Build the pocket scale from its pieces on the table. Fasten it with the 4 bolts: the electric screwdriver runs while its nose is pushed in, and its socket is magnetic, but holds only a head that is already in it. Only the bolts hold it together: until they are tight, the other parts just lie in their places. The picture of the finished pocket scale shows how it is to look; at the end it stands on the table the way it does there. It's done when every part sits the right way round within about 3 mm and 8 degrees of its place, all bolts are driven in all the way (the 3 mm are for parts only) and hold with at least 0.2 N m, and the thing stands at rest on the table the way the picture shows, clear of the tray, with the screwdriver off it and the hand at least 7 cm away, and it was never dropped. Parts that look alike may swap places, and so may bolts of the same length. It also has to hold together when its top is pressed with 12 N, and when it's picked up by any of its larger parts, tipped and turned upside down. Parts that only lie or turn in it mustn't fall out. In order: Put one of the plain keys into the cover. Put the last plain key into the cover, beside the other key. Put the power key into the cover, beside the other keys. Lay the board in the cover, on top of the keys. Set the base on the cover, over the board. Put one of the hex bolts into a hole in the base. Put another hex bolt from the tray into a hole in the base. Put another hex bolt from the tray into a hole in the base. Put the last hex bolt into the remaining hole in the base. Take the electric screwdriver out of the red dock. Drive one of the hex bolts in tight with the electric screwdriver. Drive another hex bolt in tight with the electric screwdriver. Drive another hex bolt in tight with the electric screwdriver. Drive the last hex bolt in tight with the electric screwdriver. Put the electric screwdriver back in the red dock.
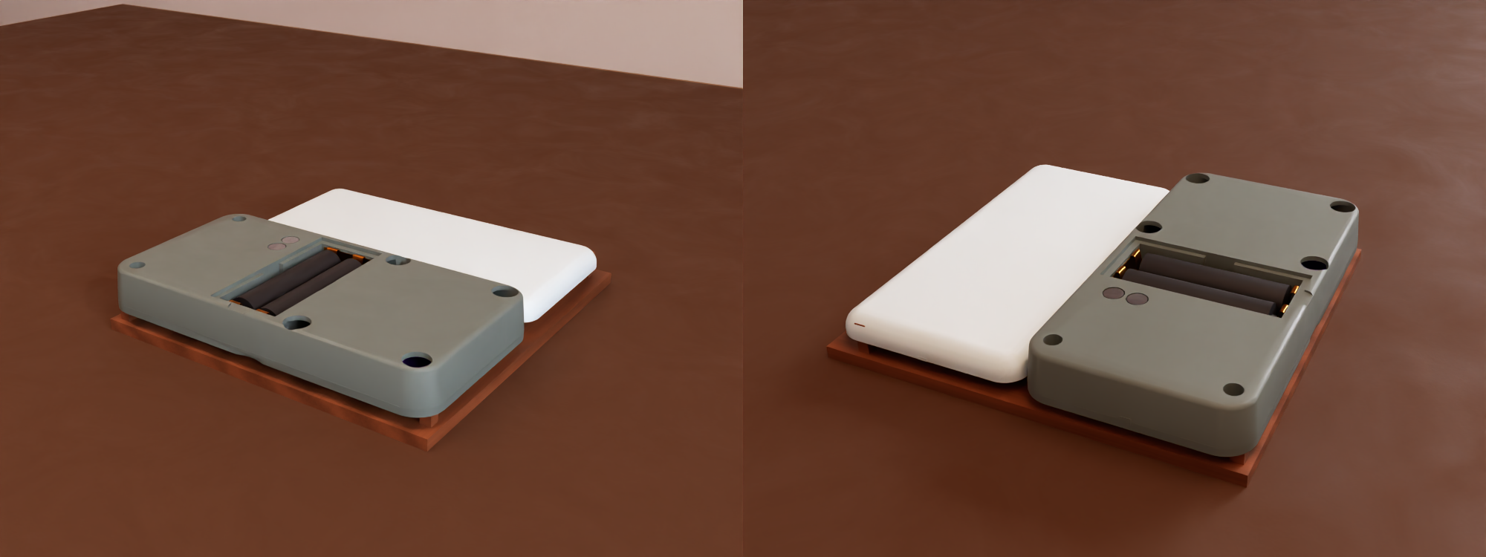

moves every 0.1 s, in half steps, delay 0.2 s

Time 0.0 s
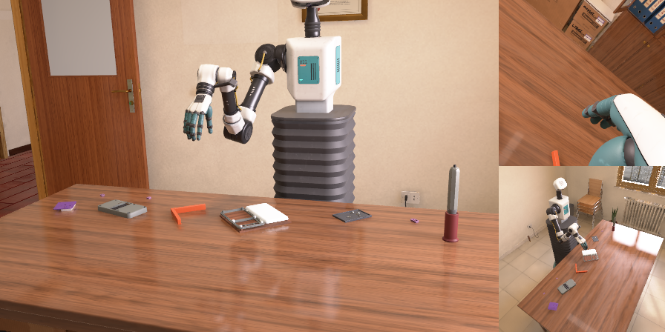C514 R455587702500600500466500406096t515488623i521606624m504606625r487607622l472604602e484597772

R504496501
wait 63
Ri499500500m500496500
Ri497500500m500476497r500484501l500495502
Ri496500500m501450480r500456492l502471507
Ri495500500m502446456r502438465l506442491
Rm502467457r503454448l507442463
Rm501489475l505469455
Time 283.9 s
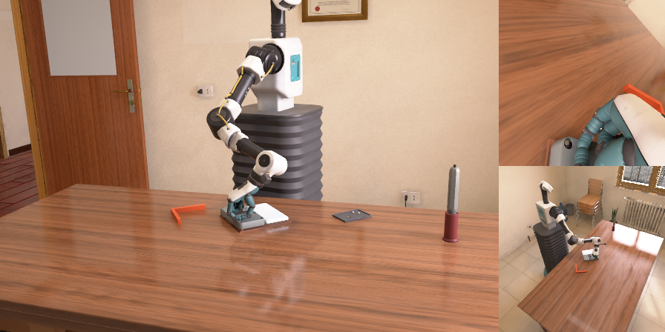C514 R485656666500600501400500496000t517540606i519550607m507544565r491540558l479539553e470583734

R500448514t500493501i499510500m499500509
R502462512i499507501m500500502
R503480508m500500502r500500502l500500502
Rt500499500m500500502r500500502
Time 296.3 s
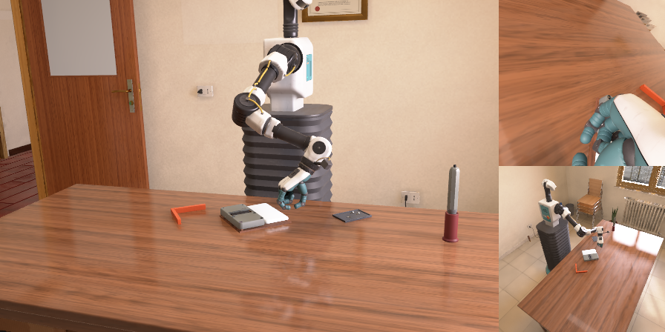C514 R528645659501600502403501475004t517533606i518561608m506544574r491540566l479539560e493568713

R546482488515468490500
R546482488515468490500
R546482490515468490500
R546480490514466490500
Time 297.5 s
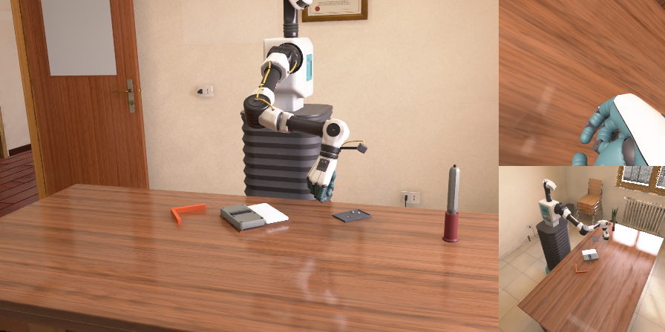C514 R556634653507593535444533424004t517533606i518561608m506544574r491540566l479539560e504569709

R534470488503464490500
R536468489503464490500
R534466488501464492500
R534466488499464492500
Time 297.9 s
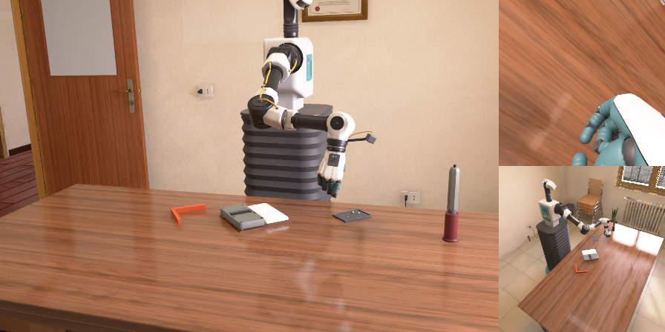C514 R563628650503591540468539414004t517533606i518561608m506544574r491540566l479539560e508569707

R532466490499464492500
R530466490497462492500
R530464488497464492500
R530462488497464492500
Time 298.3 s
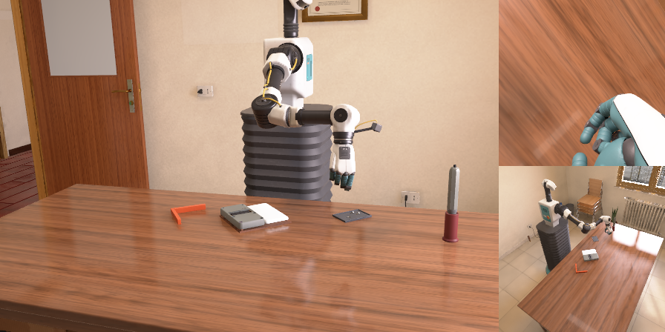C514 R569623648498591541491541409004t517533606i518561608m506544574r491540566l479539560e512569706

R528462488495464491500
R526464487493464493500
R523468491493464493500
R518478498497464495500
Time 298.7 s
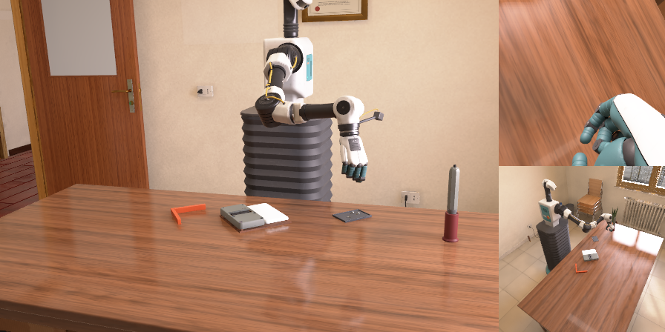C514 R576615644492592537522538410004t517533606i518561608m506544574r491540566l479539560e515567705

R509496509500466500500
R502514518505464505500
R497524526507464505500
R496522528507464505500
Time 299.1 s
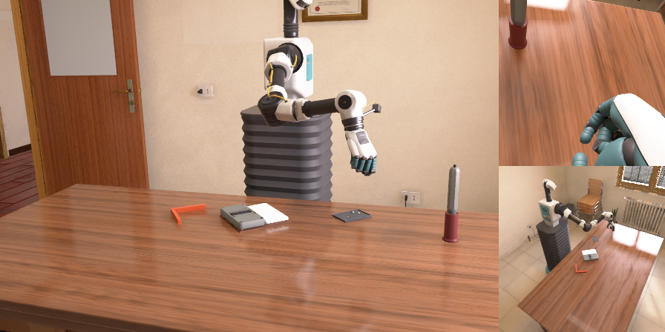C514 R579611643485594532546535418004t517533606i518561608m506544574r491540566l479539560e518567704

R494522527507464505500
R497524526508464503500
R497524524506464503500
R497524526506462501500
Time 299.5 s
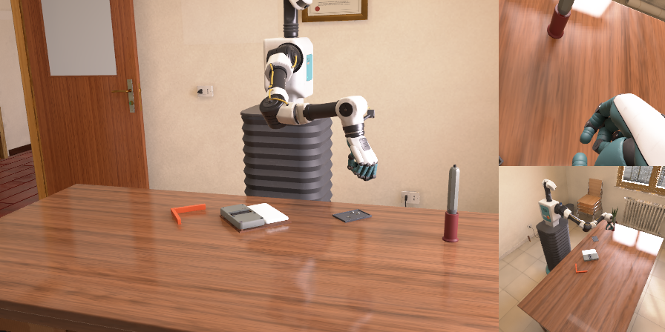C514 R578617648473591532564542436004t517533606i518561608m506544574r491540566l479539560e519569705

R497522526508464501500
R497520526508464501500
R497520526506464499500
R497520526506464497500
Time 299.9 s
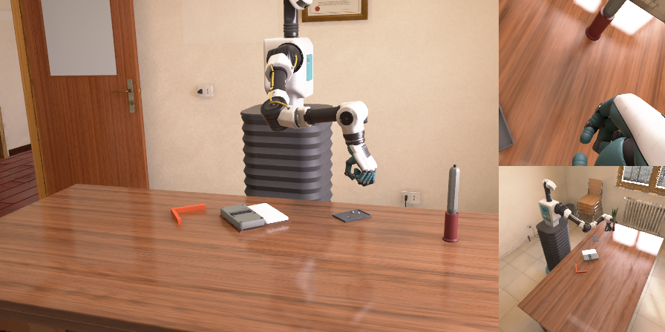C514 R577622652464589528578545457004t517533606i518561608m506544574r491540566l479539560e520572706

R497520526506464497500
R497518526506462497500
R497518524507462495500
R497518524507464495500
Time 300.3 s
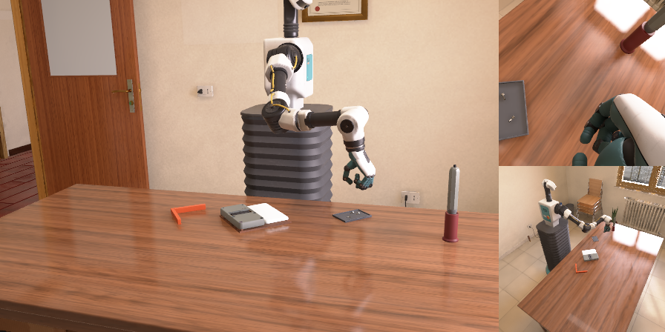C514 R576627657458588521587546482004t517533606i518561608m506544574r491540566l479539560e521574708

R497518524507466493500
R499518524505466493500
R501516524505464491500
R501516524505464491500
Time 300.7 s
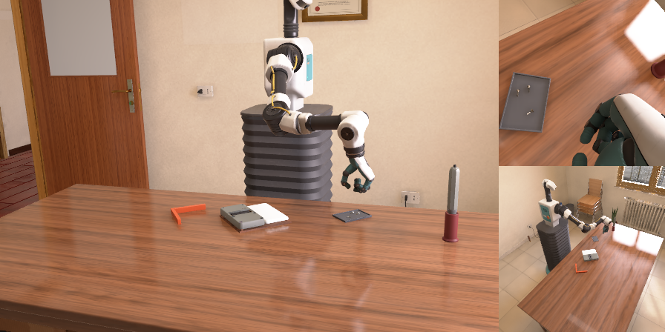C514 R576631660457589515590543505004t517533606i518561608m506544574r491540566l479539560e522576709

R501516524505464491500
R502516527506464489500
R505516525506466489500
R505518525506466487500
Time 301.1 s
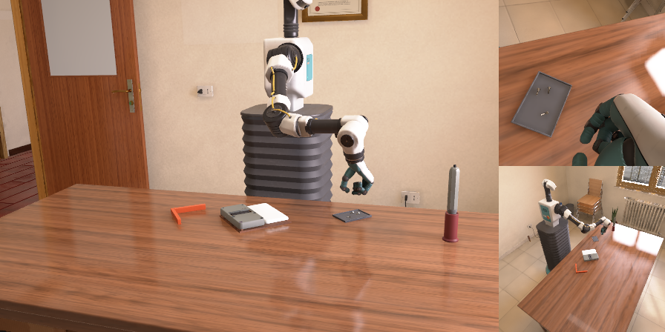C514 R576637665460592506587535534004t517533606i518561608m506544574r491540566l479539560e522578710

R505516525506466487500
R503516525506466487500
R505516525506466485500
R505514523506468483500
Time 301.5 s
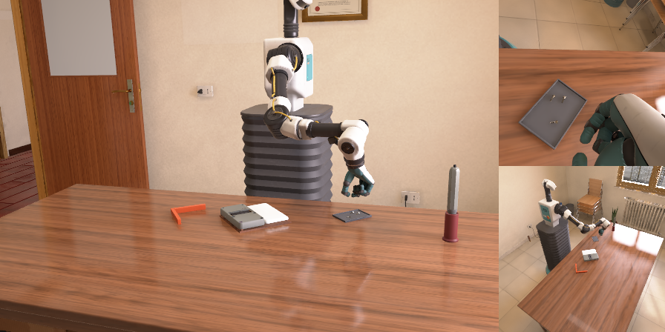C514 R577641670468595501578526556004t517533606i518561608m506544574r491540566l479539560e523580712

R507514525506468483500
R507512525504468482500
R506512527504468482500
R507514525504470482500
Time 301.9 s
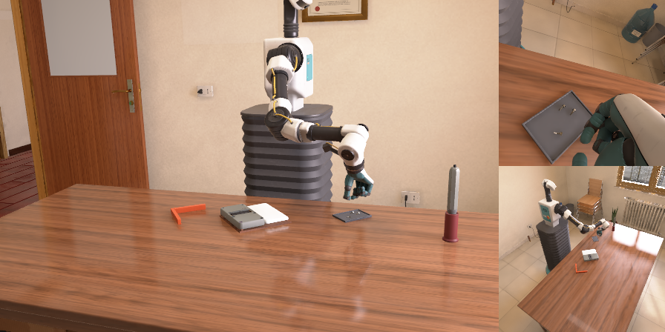C514 R579645674480598499565514575004t517533606i518561608m506544574r491540566l479539560e524582713

R507512523504474482500
R507508519504478484500
R506506517502482488500
R504504513501486490500
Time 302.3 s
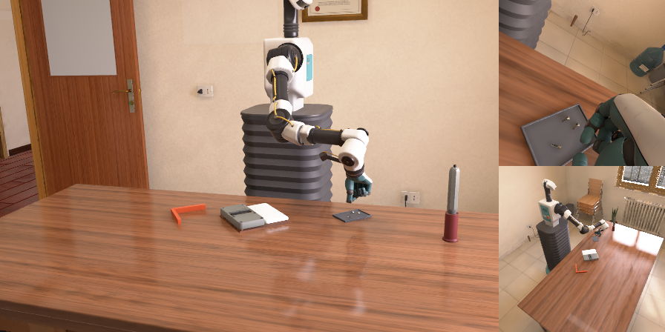C514 R581649679493600499548504588004t517533606i518561608m506544574r491540566l479539560e524584715

R501502508
hold
R500496502500500500500
R500496502
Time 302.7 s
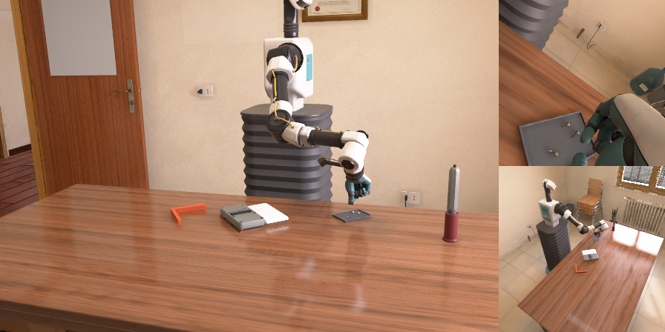C514 R582650681500600500539500592004t517533606i518561608m506544574r491540566l479539560e525585715

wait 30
R497510506
R491530509
R488540511
R491536509500498500500
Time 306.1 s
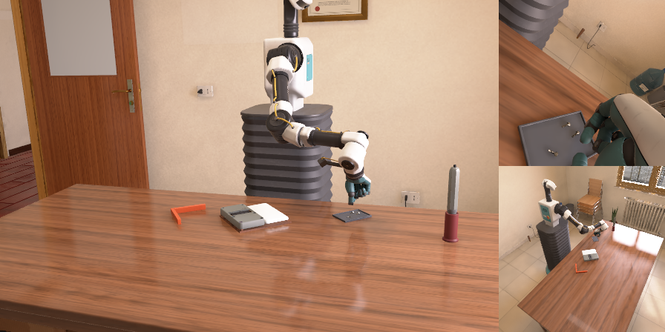C514 R582650681500600500539500592004t517533606i518561608m506544574r491540566l479539560e525585716

R493530505
R495524505
R497518504
R500514502
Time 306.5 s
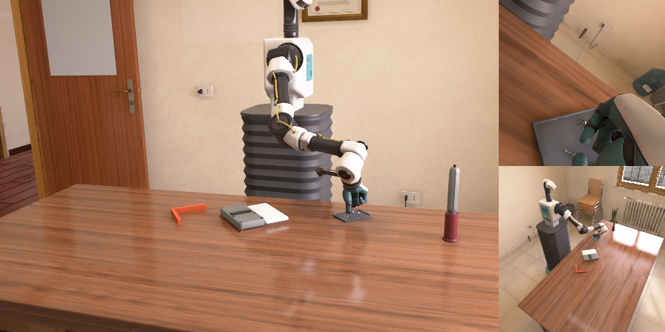C514 R580660683500600501538499593004t517533606i518561608m506544574r491540566l479539560e527588718

R500508502
hold
hold
hold
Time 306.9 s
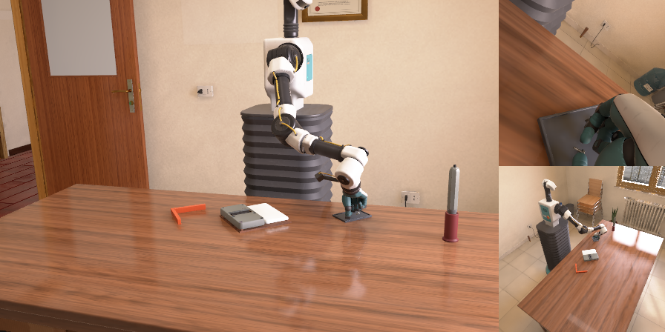C514 R580663683500600501538499593004t517533606i518561608m506544574r491540566l479539560e530589719

R500496502
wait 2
R500498502
R500500502
R499502504
R499502504
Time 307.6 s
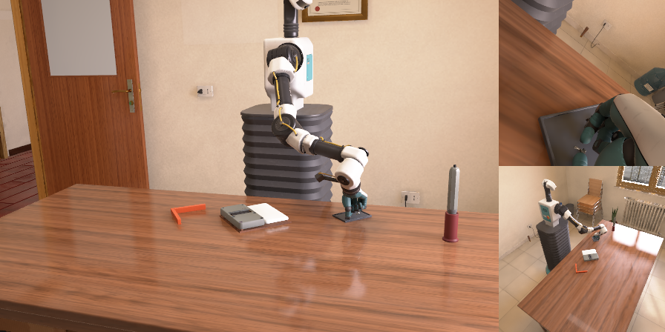C514 R580664683500600500538500593004t517533606i518561608m506544574r491540566l479539560e530589719

hold
R500496502
hold
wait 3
Ri499501500
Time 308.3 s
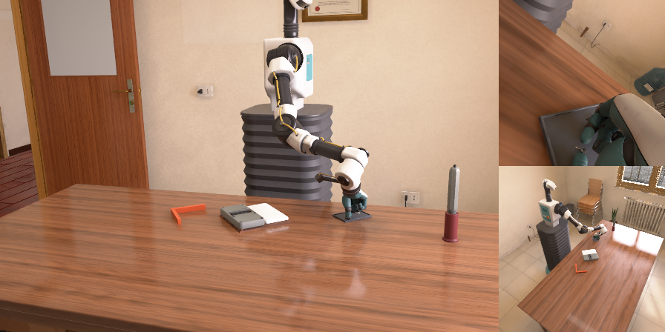C514 R580664683500600500538500593004t517533606i518560608m506544574r491540566l479539560e530589719

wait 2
R499498504t500505500i500496500
hold
Ri501495500
Ri501495500
hold
Rt500501500i500496500
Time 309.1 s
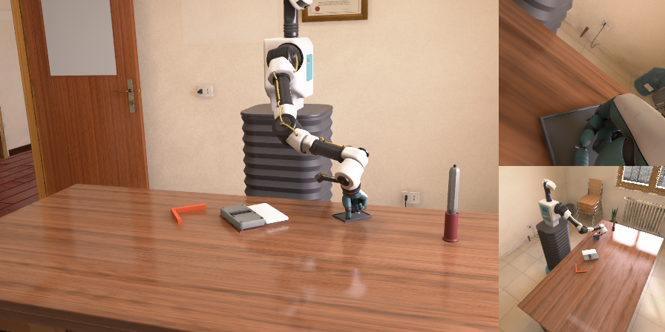C514 R580664683500600500538500593000t518538606i519556607m506544574r491540566l479539560e530589719

Rt500503500i500497500
hold
Rt500500499i500499500
Rt500502498i500497498m500500497r499501498l500500498
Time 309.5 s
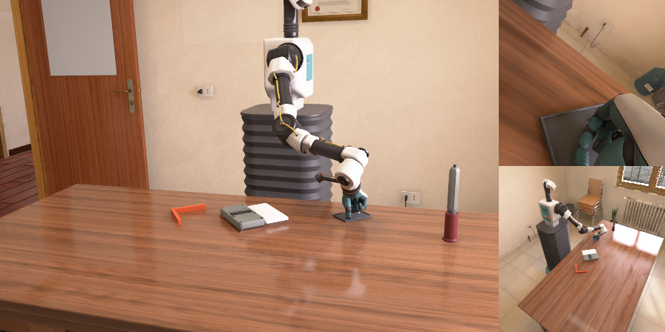C514 R580664683500600500538500593000t518539607i519553607m506544574r491540566l479539560e530589719

Rr500500497
Rm500500497r500500497l501500497
Ri501497499m500500497r500500497
Rm500500497r500500497l501500498
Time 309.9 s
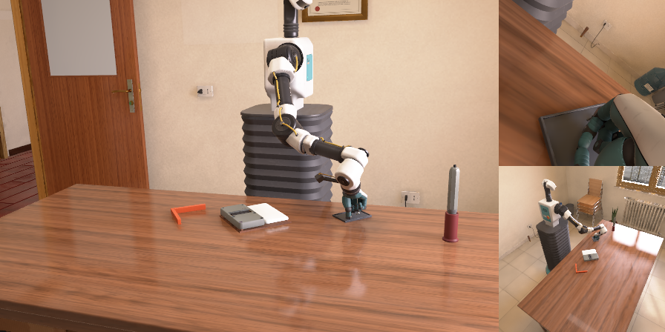C514 R580664683500600500538500593000t517539606i519552607m506544572r490540564l479539558e530589719

Rm500500497r500500497l500500498
Rm500500497r500501498l500500498
Rm500500497r500501498l500501498
hold
